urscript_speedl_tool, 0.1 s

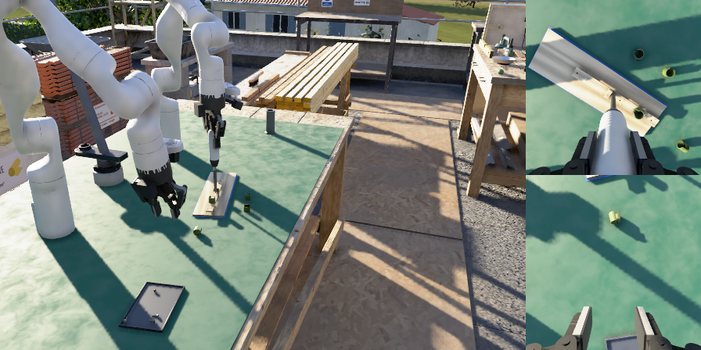R -227 541 969, 8 97 25, 95 0 -31, 41. L -144 497 1331, 0 100 0, 49 0 -87, 32. Camera 702, 0 42 91, 100 -1 0

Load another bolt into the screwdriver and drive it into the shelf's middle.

speedl(in_tool([0.000, 0.000, 0.000, 0.00, 0.00, 0.00]), a=5) # right
rq_move(134) # right
speedl(in_tool([0.000, 0.001, 0.006, 0.00, 0.00, 0.05]), a=5) # left
rq_move(255) # left
